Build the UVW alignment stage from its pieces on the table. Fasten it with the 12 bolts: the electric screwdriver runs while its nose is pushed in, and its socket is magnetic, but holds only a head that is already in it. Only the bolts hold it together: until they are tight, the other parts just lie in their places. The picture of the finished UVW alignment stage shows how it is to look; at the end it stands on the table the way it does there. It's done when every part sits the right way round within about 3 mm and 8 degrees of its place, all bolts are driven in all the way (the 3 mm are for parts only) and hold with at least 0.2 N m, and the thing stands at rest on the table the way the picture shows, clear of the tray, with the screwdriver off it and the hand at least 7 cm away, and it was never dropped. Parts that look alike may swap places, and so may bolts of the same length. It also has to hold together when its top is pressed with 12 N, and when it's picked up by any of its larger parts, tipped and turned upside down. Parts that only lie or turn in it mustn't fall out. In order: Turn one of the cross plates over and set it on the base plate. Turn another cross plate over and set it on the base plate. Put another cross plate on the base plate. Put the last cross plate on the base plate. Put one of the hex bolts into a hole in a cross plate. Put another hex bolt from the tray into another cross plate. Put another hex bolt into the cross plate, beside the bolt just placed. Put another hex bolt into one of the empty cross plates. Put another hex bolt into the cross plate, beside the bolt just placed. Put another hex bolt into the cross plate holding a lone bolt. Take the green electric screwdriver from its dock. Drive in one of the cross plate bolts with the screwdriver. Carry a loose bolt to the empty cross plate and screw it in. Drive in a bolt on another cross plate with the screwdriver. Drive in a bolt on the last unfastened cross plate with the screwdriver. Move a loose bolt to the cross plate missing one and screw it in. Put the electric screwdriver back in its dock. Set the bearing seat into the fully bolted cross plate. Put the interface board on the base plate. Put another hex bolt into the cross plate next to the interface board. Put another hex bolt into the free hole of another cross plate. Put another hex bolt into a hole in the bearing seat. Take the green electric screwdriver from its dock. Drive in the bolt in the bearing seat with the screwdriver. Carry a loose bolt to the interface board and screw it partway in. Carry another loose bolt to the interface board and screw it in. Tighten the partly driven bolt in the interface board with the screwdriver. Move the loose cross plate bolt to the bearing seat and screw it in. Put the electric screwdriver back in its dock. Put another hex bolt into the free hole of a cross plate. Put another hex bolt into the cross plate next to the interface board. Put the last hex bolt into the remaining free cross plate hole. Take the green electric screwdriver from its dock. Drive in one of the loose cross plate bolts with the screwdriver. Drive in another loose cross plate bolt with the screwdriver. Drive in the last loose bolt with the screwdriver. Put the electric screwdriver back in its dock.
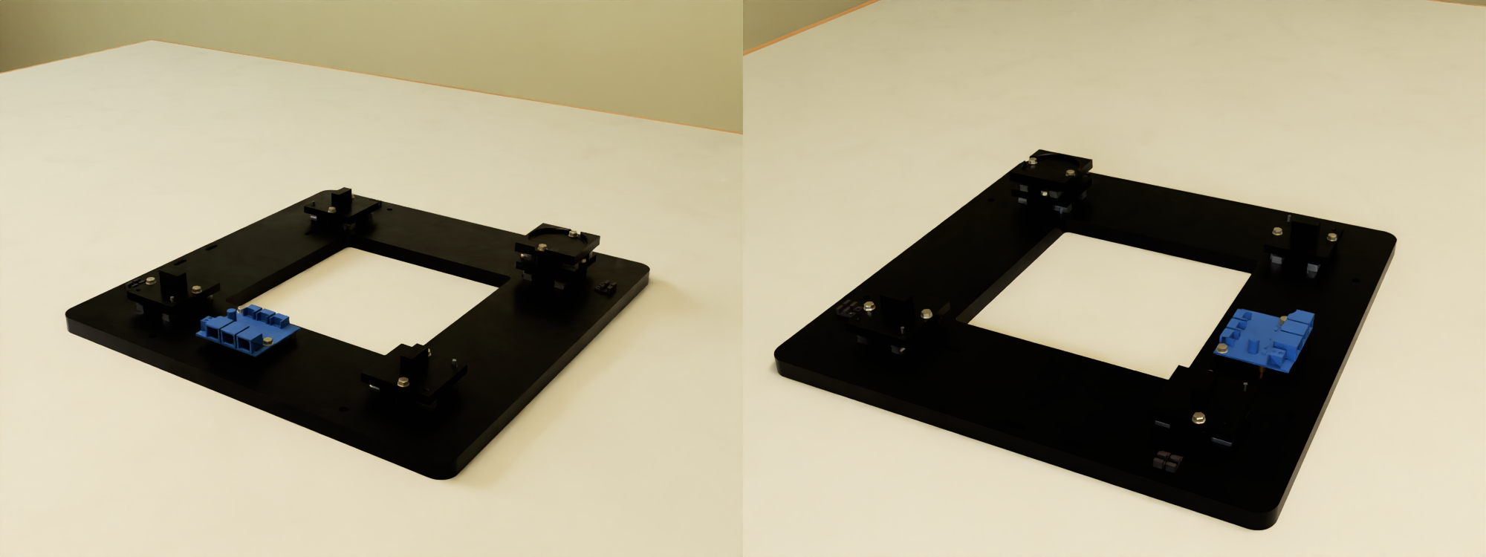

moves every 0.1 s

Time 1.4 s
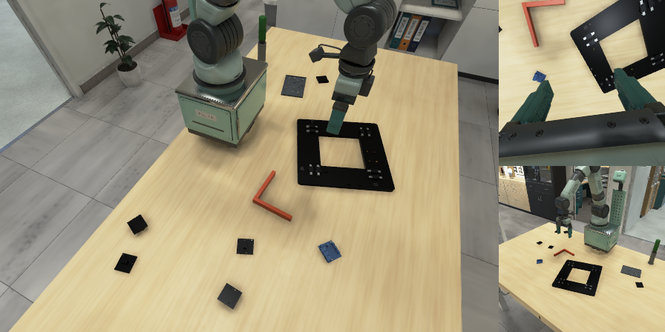C552 R554614377500600500542500591094e503503414

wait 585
R499500499
R495499495500498500500
R488500487500496500500
R479504477500493500500
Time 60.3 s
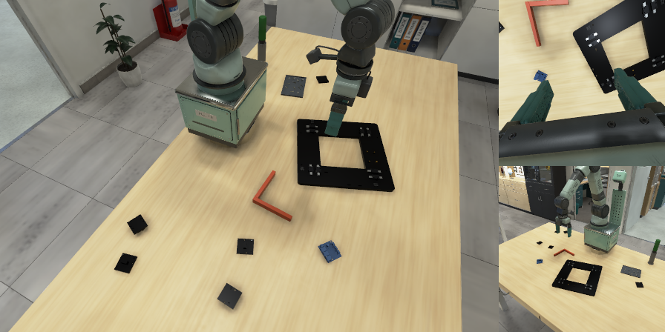C552 R552614374500600500540500592094e502503414

R471508470500490500500
R465511468500489500500
R462513469500489500470
R461514471500489500500
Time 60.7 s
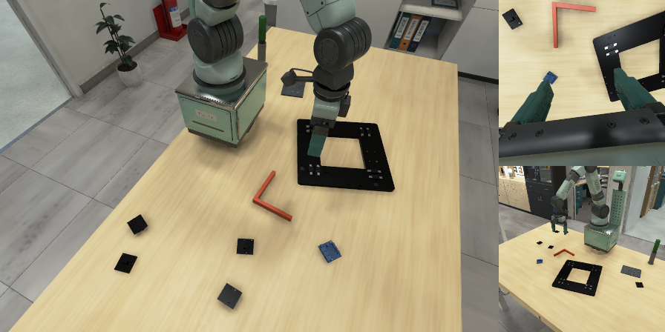C552 R538618362500600500525500597094e499504408

R460514471500489500500
R460515472499489500500
R458516473499489501500
R457516475500490501500
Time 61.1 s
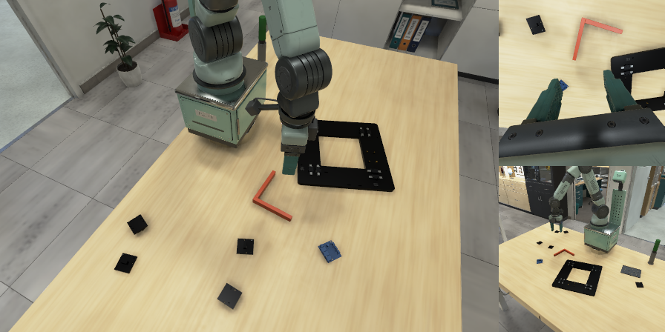C552 R520624350500600500509500600064e495506400

R455517477500490500500
R455517480500490500500
R455517482499490500500
R456517483499490500500
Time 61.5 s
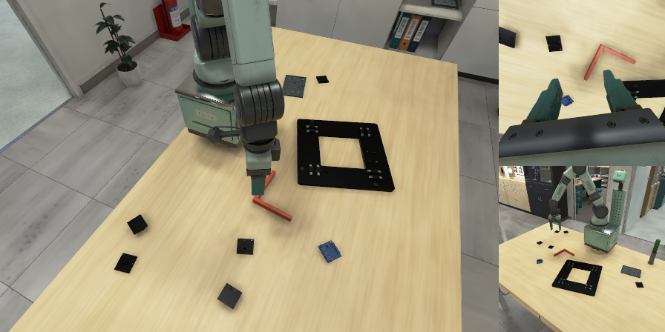C552 R501632341500600500494500600064e489509390

R455518485500489500500
R455518486500489499500
R455517488500490498500
R455517489500491497500
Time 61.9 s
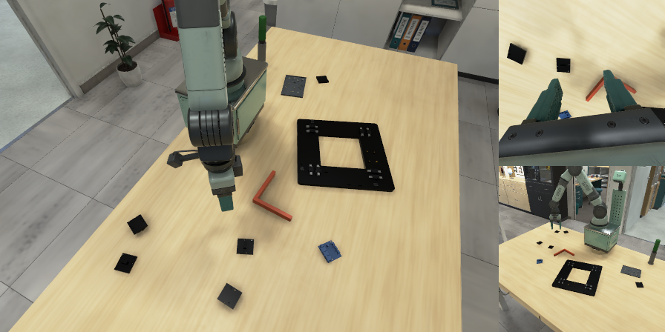C552 R482639336502600501479500598064e477513382

R453519491501490497500
R454519494502490496500
R452520496502490494500
R453520498502491493500
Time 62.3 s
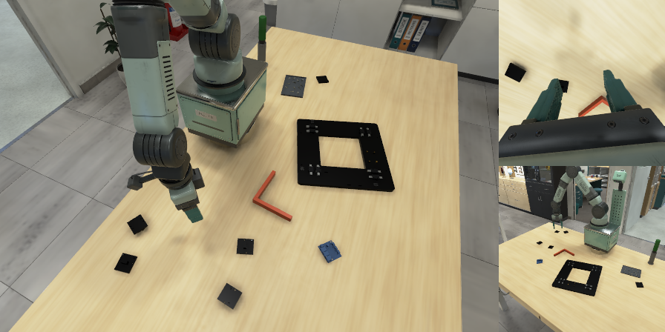C552 R462647333509600504465500594064e459520375

R453520500503491493500
R456520501504491492500
R455521501504491492500
R457523502505491491500
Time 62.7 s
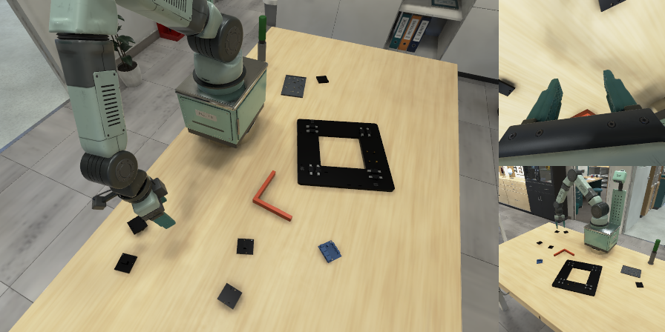C552 R442656334519598511452500588064e439532373

R458523503505491491500
R458523505506491491500
R459523507506492491500
R466523506506493492500
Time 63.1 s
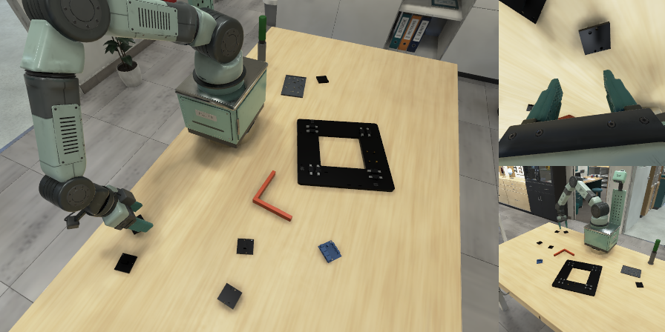C552 R424666336531593522441500581064e422548372

R474522505505494494500
R484519503503496496500
R492513502
R498506500501500500500
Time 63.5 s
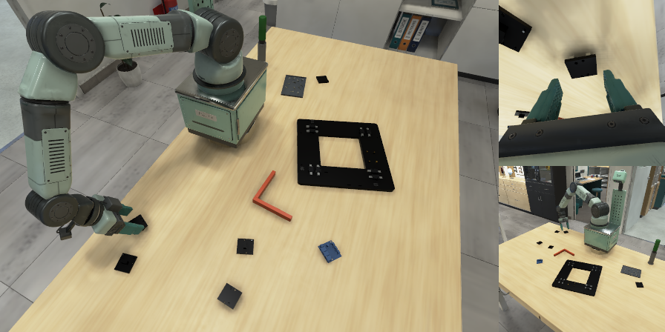C552 R416674338535589528436501577064e417560370

hold
hold
hold
hold
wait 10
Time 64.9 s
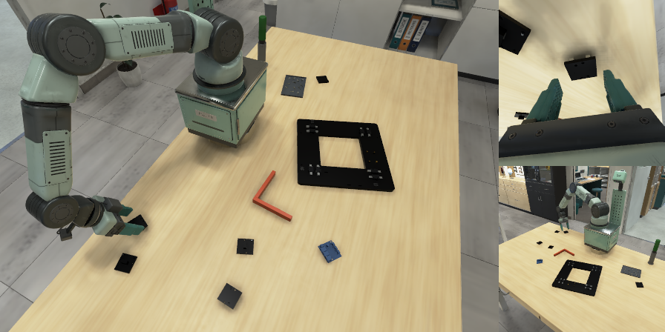C552 R416674338535589529437500577064e417560370

R500502501503500497500
R500506501509500489500
R500509501513500484500
R499509502513500484500
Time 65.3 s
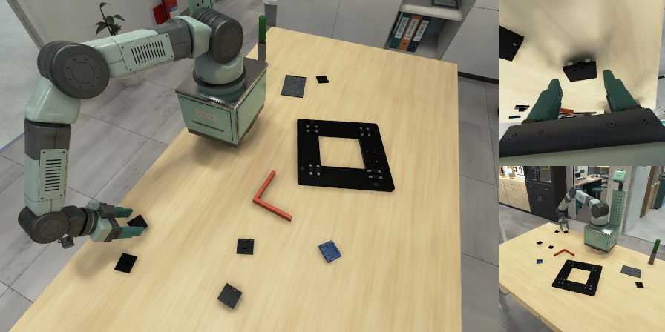C552 R416677338548578540437500577064e414572368

R499508502510500488500
R500507501505500494500
R501506500
R500504500
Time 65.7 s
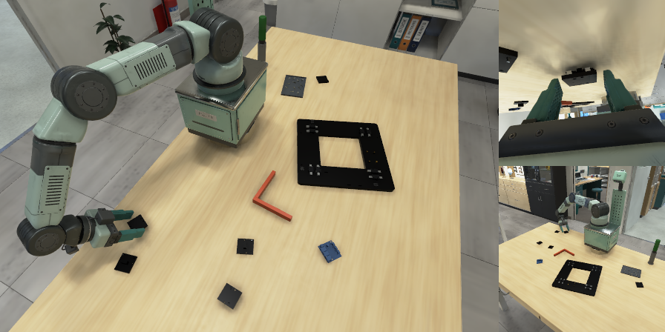C552 R416679339555571545436500577064e414584367

R500503501500500500475
hold
hold
hold
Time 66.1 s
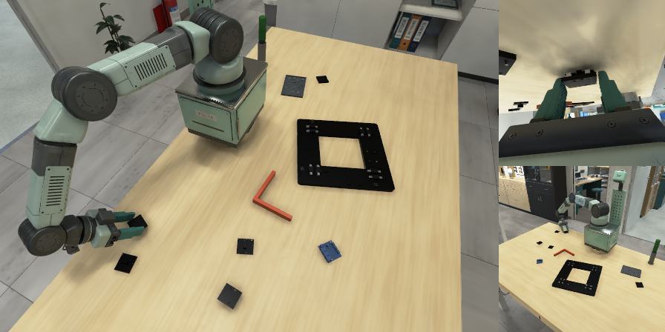C552 R416680339555571545437500577046e414585367

hold
hold
hold
hold
R500500500500500500490
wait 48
R500498499
R501494499499500502500
R503491499495500505500
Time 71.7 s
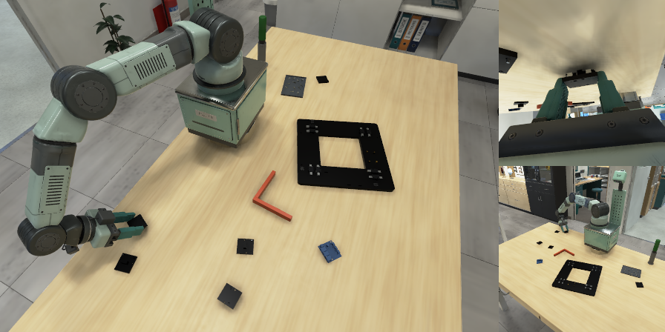C552 R416679339554572544437500577046e414583367

R505490498491500511500
R507491497487500515500
R509493496485500517500
R509494496485500518500
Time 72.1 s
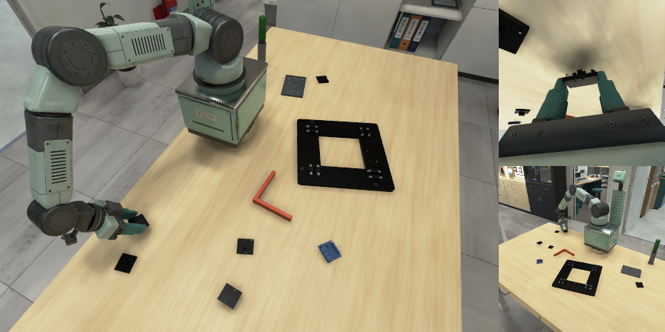C552 R419676337538587531437500577046e417563369

R509496496485500518500
R509497495484500519500
R508498496484501519500
R509498495484500519500
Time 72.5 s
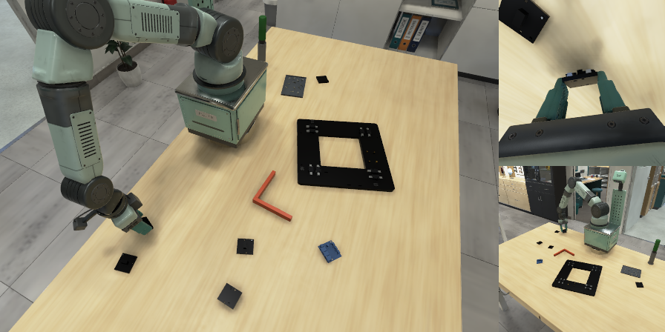C552 R423675336512599510437500578046e428546369

R509500495485500518500
R510500495485500518500
R509500496485500518500
R509500496484500519500
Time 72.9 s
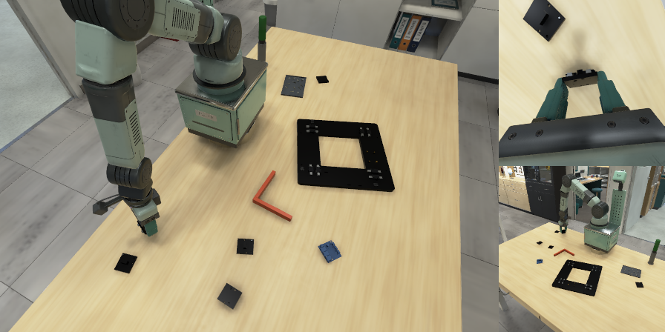C552 R427675334485598488437500578046e451539361

R509501496484500520500e585518475
R508501496485500519500
R506501497486500518500
R506502497487500516500
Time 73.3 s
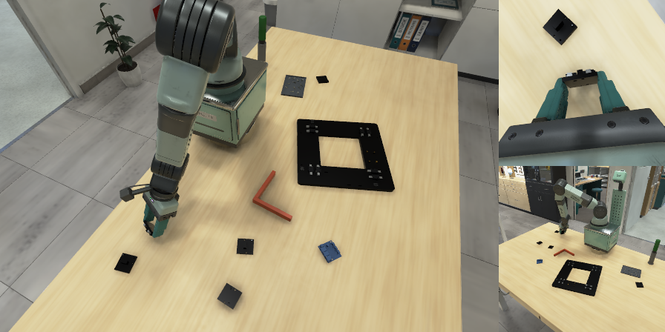C552 R430675332460586468437500578046e483548352

R505504497489500514500
R504506497493500510500
R502507498497500505500
R501507499
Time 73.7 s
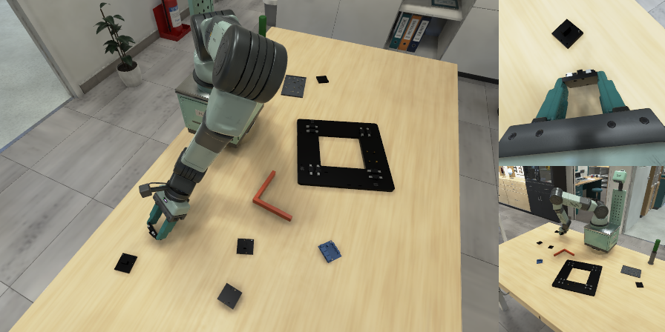C552 R432677331448575459437499578046e499561349

R501504500499500500500
hold
hold
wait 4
R500501500
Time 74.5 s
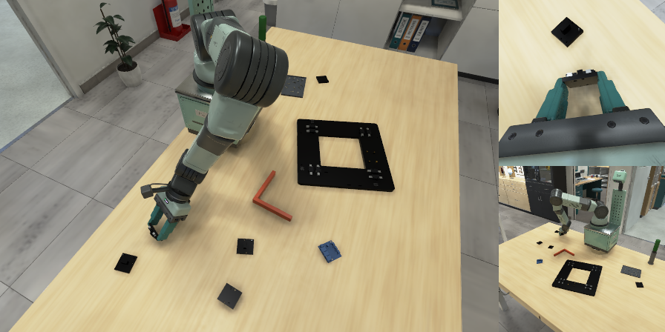C552 R432678331448574458437500578046e500562349

hold
R500501500
R500501500
R500501499
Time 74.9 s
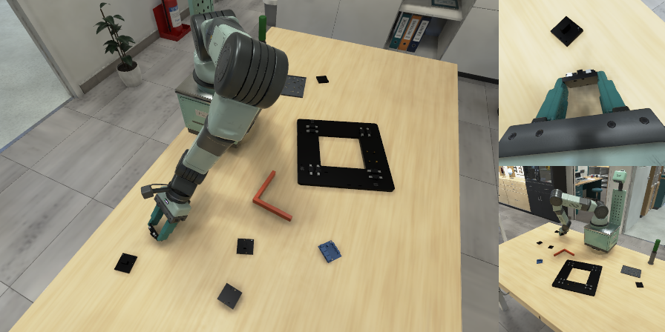C552 R432679331448574458437500578046e500562349

R500501499
R500501500
R500501501
R500500500
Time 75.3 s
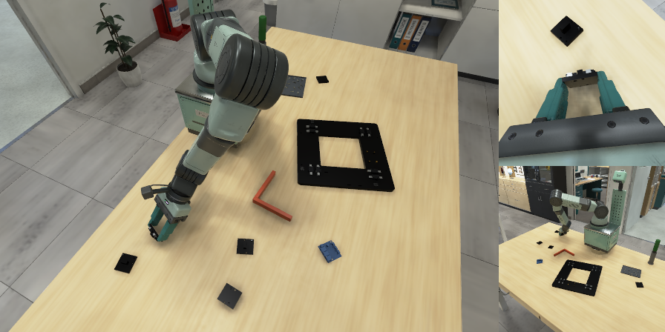C552 R432679331448574458437500578046e500563349

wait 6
R500500501500500500516
hold
hold
hold
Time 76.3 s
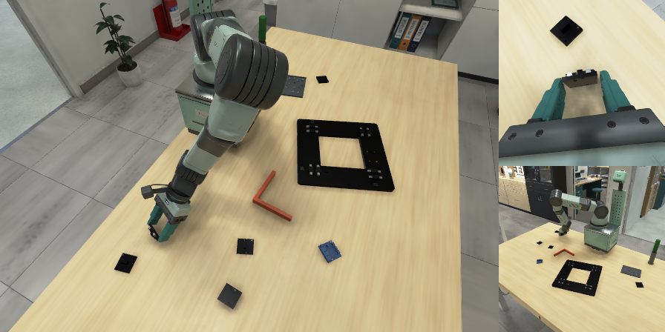C552 R432679331448574458437500578062e500563349

hold
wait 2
R500499499502500498500
R500498499505500494500
R499499499510501488500
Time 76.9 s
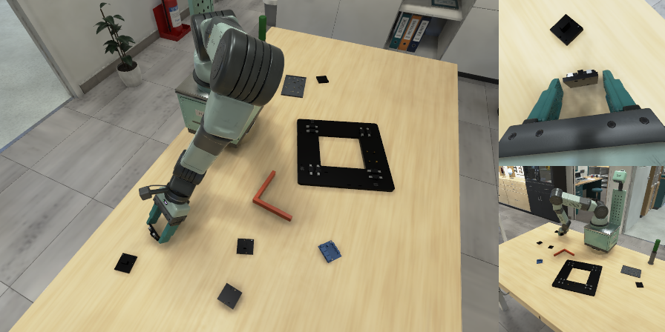C552 R432679331451578460437500578062e496560349

R499500500515501483500
R499500500517500480500
R499499499518500478500
R498499499518500478500
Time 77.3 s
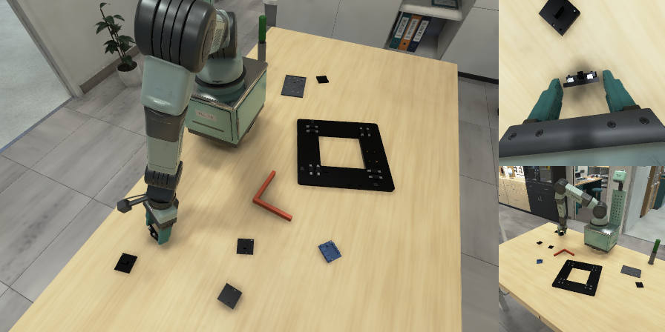C552 R432679331475595481437499578062e468545353

R498499499517499480500
R498499499516500480500
R498500498516500480500e437517518
R499501499516500479500
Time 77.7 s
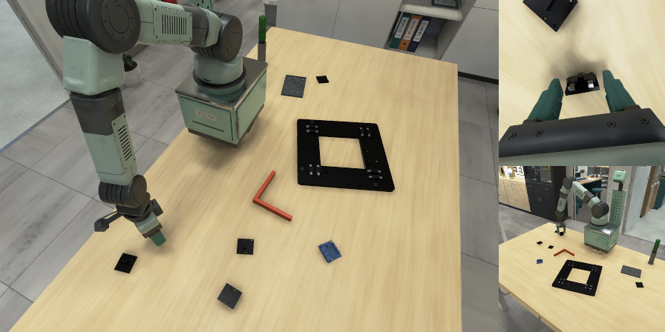C552 R431678330503600504437499577062e437546362

R500501499516500479500
R499501500517500480500
R500502500517500480500
R500502500516500480500
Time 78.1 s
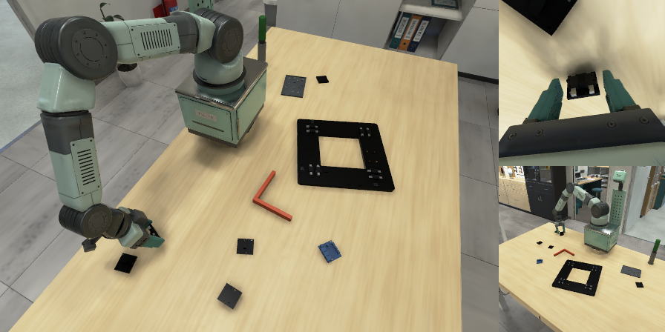C552 R431679330532591527436499577062e423562364

R499502499516500480500
R500502499515500482500
R500502500513500485500
R501503500509500490500
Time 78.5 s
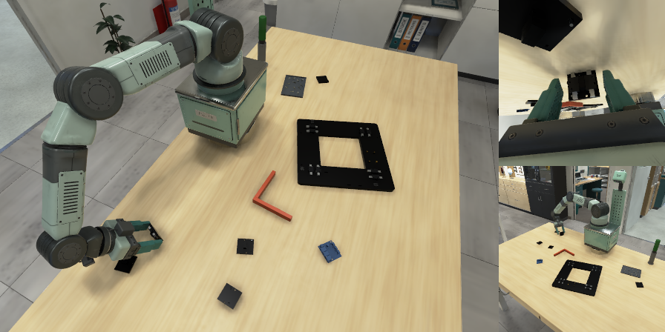C552 R430679330554572544436500577062e420584362

R501504501506500494500
hold
hold
hold
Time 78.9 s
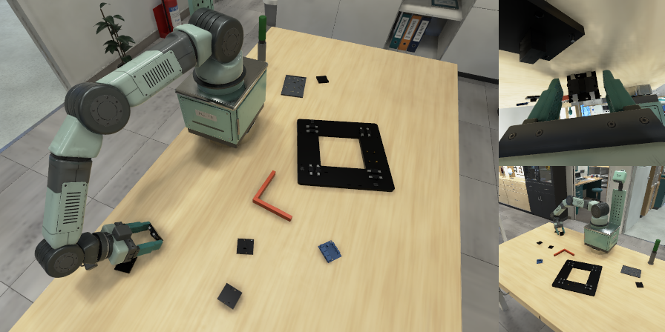C552 R430680330558566548436500577062e420590361

hold
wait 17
R500500500500500500477
hold
hold
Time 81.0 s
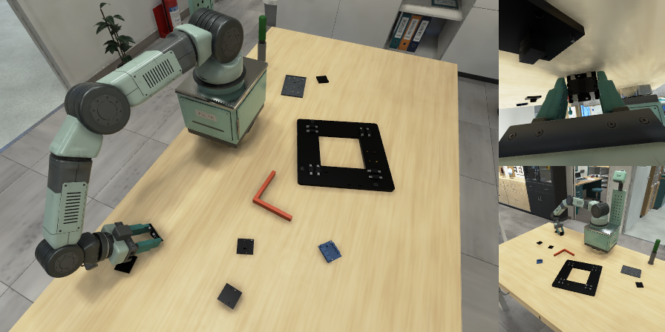C552 R430680330557567548436500577046e420590361

hold
hold
hold
R500500500500500500490
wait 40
R500495500
R500487500
R507481499498503502500
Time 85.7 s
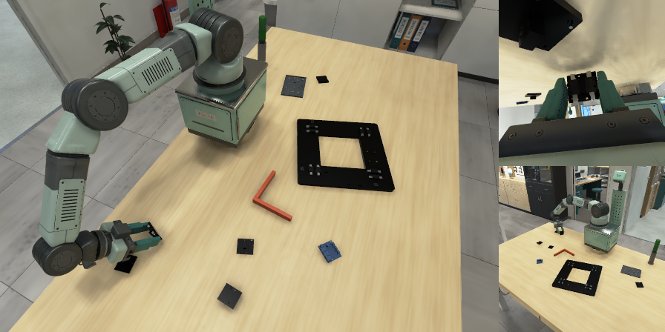C552 R431677330557567547437500577046e420588361

R518478498495506506500
R528479499493510510500
R536483501491512512500
R541487503491514514500
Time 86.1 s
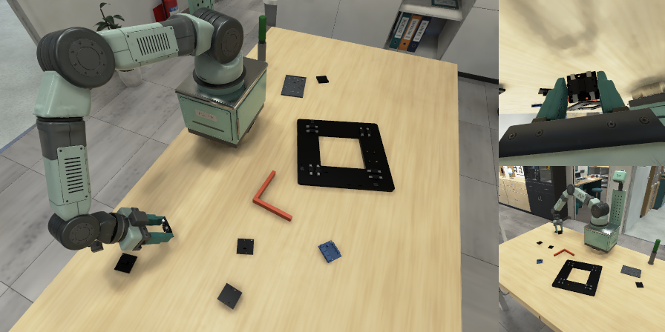C552 R443669330552580531449500586046e421565365

R543488503492515515500
R546490505493516515500
R547492508493517515500
R548494511494517515500
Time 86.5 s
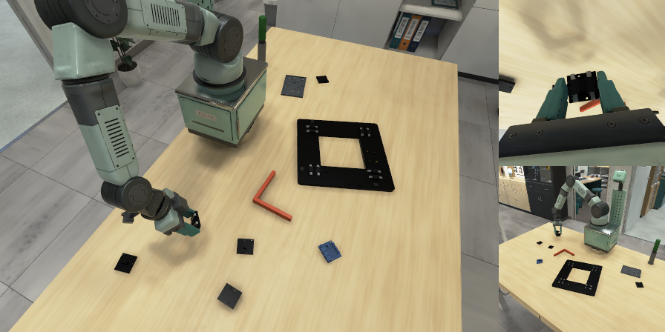C552 R463665332537592511472500596046e434543366

R548495514496517515500
R548495517498517514500
R547495518498517513500
R548495519499517512500
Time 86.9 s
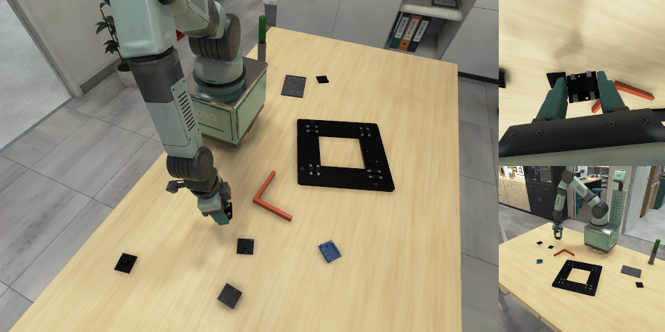C552 R484664339519598500497500600046e459530365

R547496521500517511500
R546496523501518510500
R545497526501518509500
R544498528502517507500
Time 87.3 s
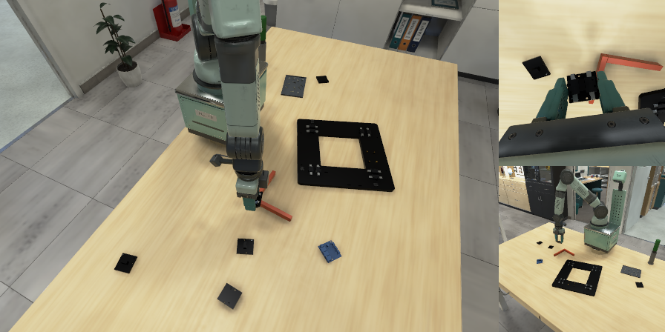C552 R503662349505600499523500597046e492525369

R545499530502518505500
R544499534502519504500
R541500537501519502500e548499532
R540500539501519501500
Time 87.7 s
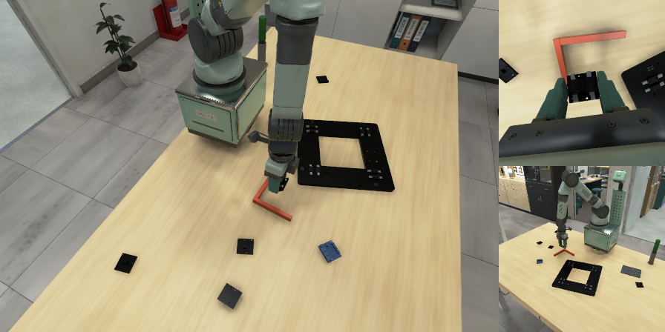C552 R521662363500600500549500587046e515524381

R539499540501519502500
R535500539502518503500
R533501541504519504500
R532502544506520505500
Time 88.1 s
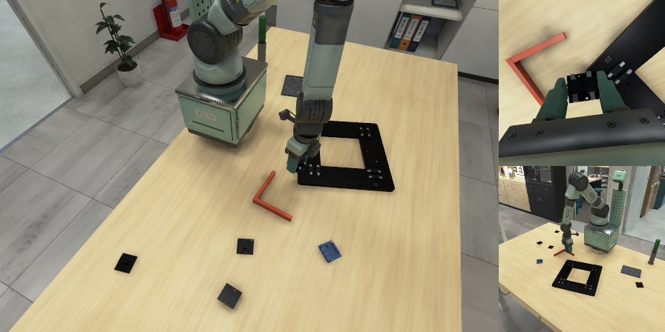C552 R537662380495600505572500570046e533525399

R530502546507520506500
R528502548509520507500
R526502549511521507500
R523503549513521507500
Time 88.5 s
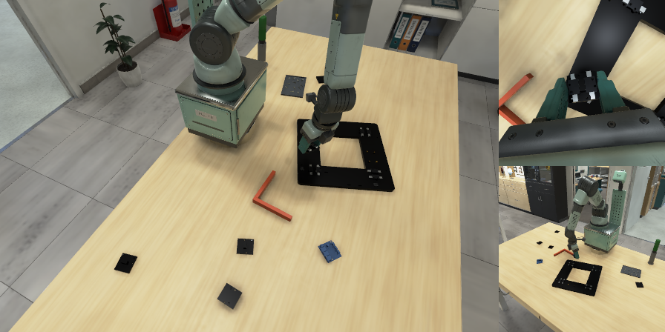C552 R548663400489597521589500545046e545530416

R520504550516521507500
R517505550518521506500
R516505550519521505500
R513507547520520503500e510518485
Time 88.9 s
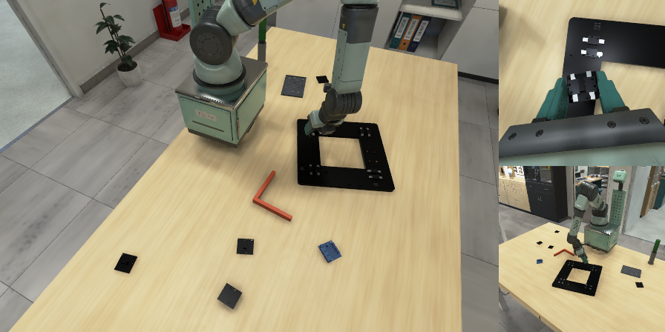C552 R556665421492587548599501516046e550536417

R510509545522520502500
R506512539521518501500
R504515532518515500500
R502516520512510499500
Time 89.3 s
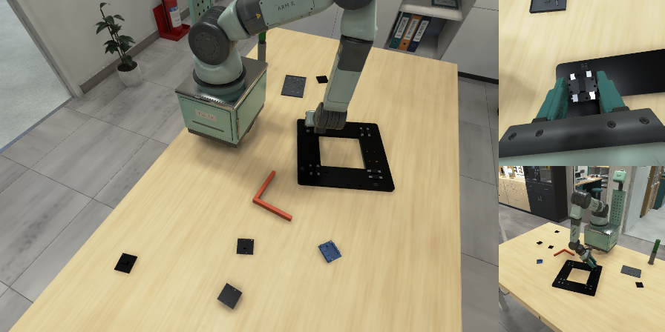C552 R559671437505571571600501492046e554547407

R501514508506505499500
R500509501
hold
R500501499
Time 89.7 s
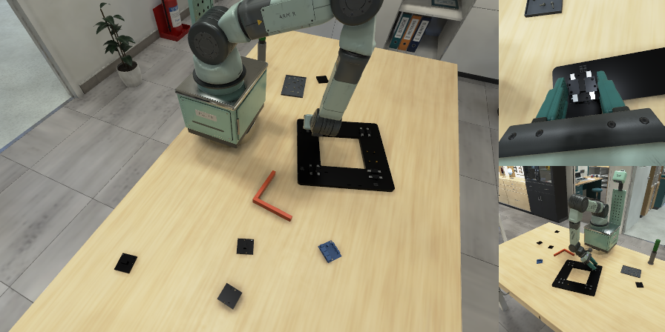C552 R559674438507569572599500490046e556553403

hold
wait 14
R500501499
R500503498
R500503497
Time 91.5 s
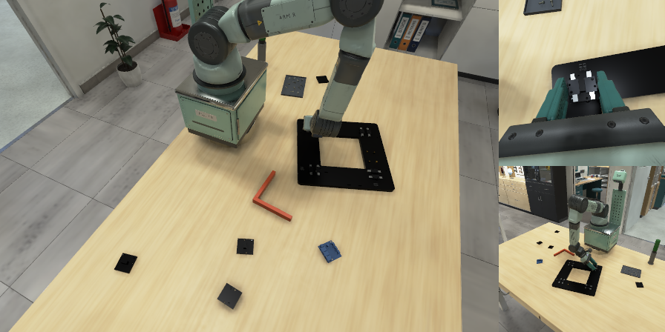C552 R559675437507569572599500490046e556554403

R500502498
R500502499
R500503500
R500503500
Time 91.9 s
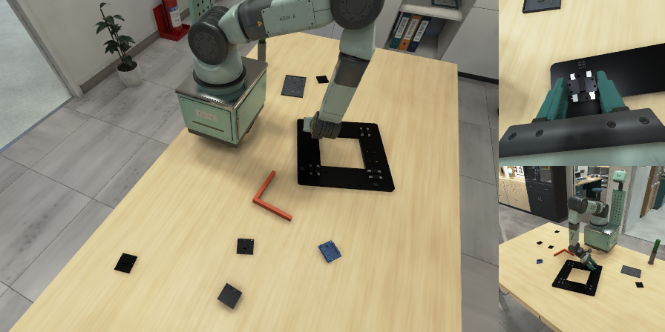C552 R559676437507569572599500490046e556555402

R500503500
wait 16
R500502500
R500500500
R500499500
R499499501
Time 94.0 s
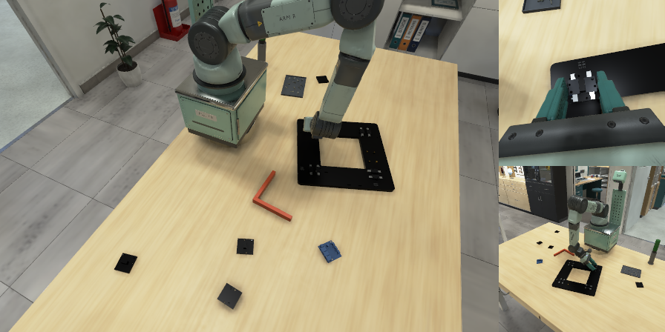C552 R559676437507569572599500490046e556555402

R499500501
R500502500
R501503500
R500503500
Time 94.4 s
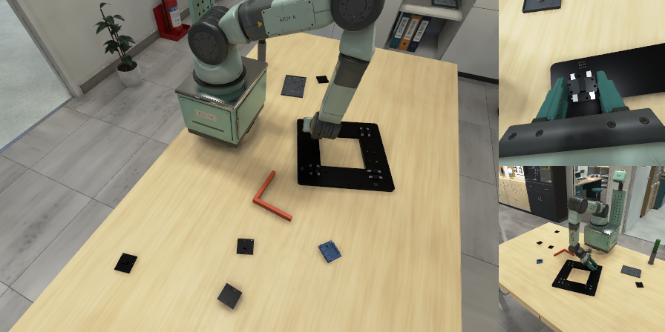C552 R559677437507568573599500490046e556555402

hold
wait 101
R500502500499500500514
R500502500499500500510
hold
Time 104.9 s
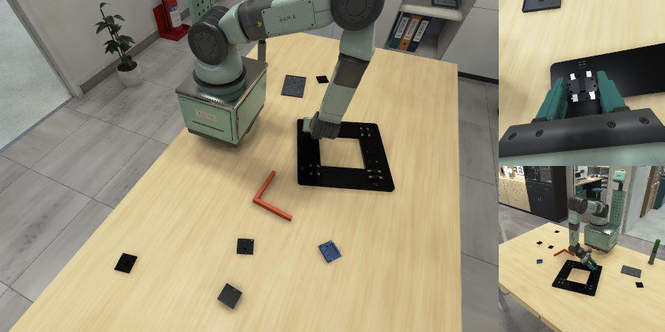C552 R559677437507569572599500490054e556555402

hold
hold
hold
R500497499
R500490499
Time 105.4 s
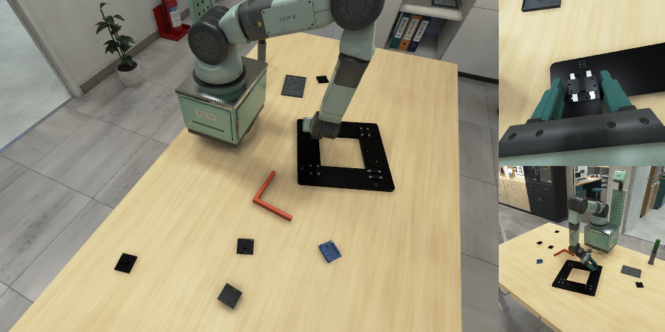C552 R559676437507569572599500490056e556555402

R499483492498499500504
R497478478494495500500
R494478463491491500500
R492482453489490500500e490476510
